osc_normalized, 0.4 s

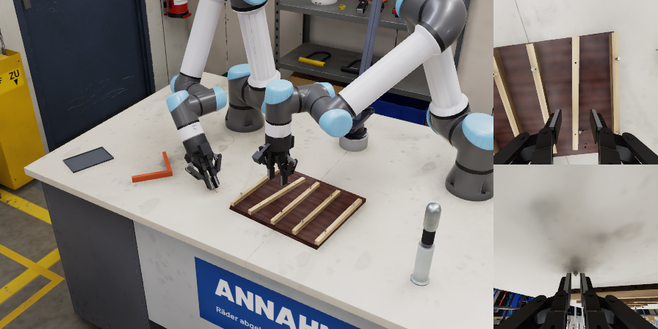R 482 -272 29, 20 57 -80, -94 34 0, 13. L 428 -65 91, 0 0 -100, -22 -98 0, 42. Camera 1658 631 1026, -71 -46 -54, -54 84 -2

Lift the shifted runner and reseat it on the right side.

[-0.001, -0.005, 0.079, 0.000, 0.000, 0.000, 0.70, 0.002, -0.008, -0.214, 0.000, 0.000, 0.000, 0.01]
